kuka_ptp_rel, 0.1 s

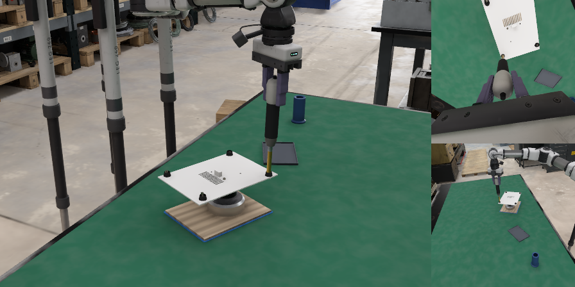R joints 72 100 -88 68 -82 96 116, 740 -385 284, -1 -2 -100, -87 50 -1, 35. Torso joints 678. Base. Camera 1157 -1436 670, -43 81 -40, 88 47 -1

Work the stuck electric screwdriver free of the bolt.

GRIP(24.6)
